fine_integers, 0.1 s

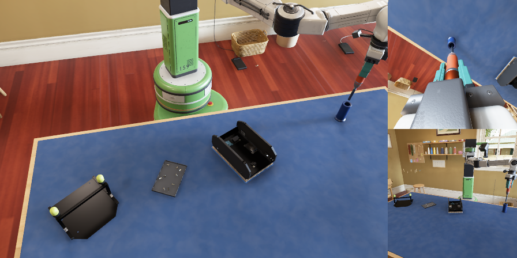R 877 369 1036, -2 -1 -100, 56 -83 0, 30. Base. Camera 1461 -675 1819, -59 29 -75, 44 90 0
87727,36917,103609,30014,9187,-298,2980,0,0,0

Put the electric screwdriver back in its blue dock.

87711,37063,102659,30010,9222,-304,0,-3,-10,-3
